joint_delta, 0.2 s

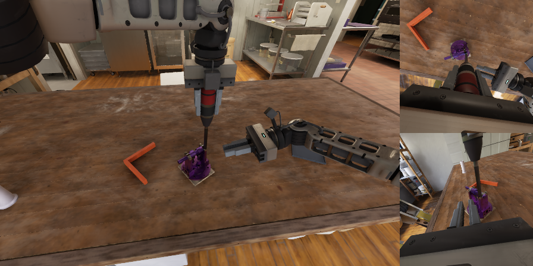R joints 48 57 -64 90 -32 58 -94, 441 -136 126, 1 97 -23, 100 -1 0, 12. L joints 116 -9 -112 56 -54 85 58, 481 -77 247, 1 1 -100, 0 -100 -1, 37. Torso joints 353. Base. Camera 124 -11 475, 76 -10 -65, -13 -99 0

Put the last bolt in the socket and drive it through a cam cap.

R500499500499500501500500 L495499498498498497497463 B500500500
